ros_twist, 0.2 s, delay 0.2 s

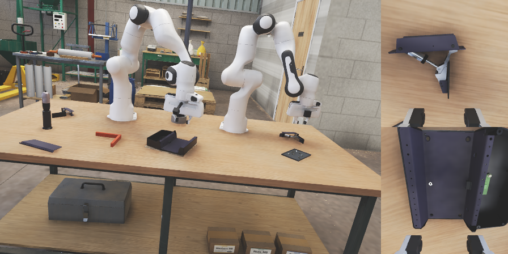R 437 29 138, 0 0 -100, -33 -94 0, 48. L 142 741 120, -2 0 -100, -17 98 0, 42. Camera 1781 46 527, -95 2 -30, -1 99 10

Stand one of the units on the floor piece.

right_twist: {linear: {x: 0.000, y: 0.001, z: 0.000}, angular: {x: 0.00, y: 0.00, z: 0.00}}
right_gripper: {position: 0.048}
left_twist: {linear: {x: -0.001, y: -0.007, z: -0.100}, angular: {x: 0.00, y: 0.00, z: 0.00}}
left_gripper: {position: 0.042}
